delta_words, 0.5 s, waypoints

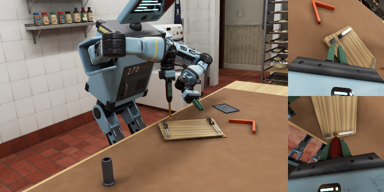R 103 384 1313, 2 100 1, 12 0 -99, 30. L 285 520 1435, 41 56 -72, -74 -27 -62, 11. Base. Camera 1352, -2 29 96, 100 6 0

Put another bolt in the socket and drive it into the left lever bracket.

R left 24 down 19 near 2 cw 4 tipleft 1 close 30 L right 85 down 14 away 79 tipaway 18 ccw 16 tipleft 26 B500500500
